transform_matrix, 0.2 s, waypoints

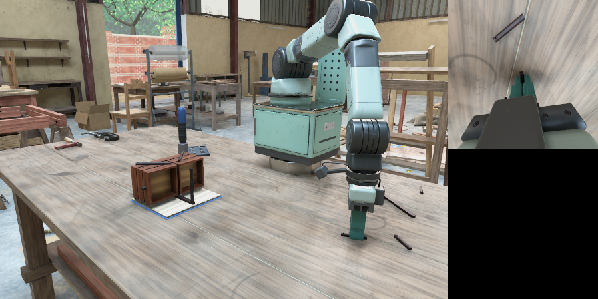R 347 399 13, 0 0 -100, 89 45 0, 7. Camera 1030 668 389, -68 -69 -26, -71 70 -1
matrix: -0.448 0.894 0.002 0.347 0.894 0.448 0.004 0.399 0.003 0.003 -1.000 0.013; gripper: 0.007

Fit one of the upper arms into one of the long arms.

gripper: 0.004
